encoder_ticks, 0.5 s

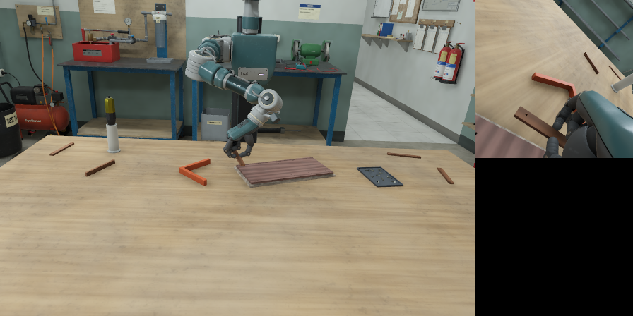R joints 86 8 -104 66 65 -102 133, 627 -45 54, 0 -3 -100, 27 -96 3, 3, tips 18 35 106, 18 60 108, 6 45 63, -10 43 56, -22 42 51. Torso joints 613. Base. Camera 1759 -69 527, -92 2 -38, 0 100 4
3032,2140,864,2796,2784,887,3559,3,18,35,106,18,60,108,6,45,63,-10,43,56,-22,42,51,613,0,0,2048

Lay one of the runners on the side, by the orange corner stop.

2987,2041,858,2642,2748,950,3489,0,18,39,104,19,55,105,6,45,63,-11,42,56,-21,41,52,613,0,0,2048
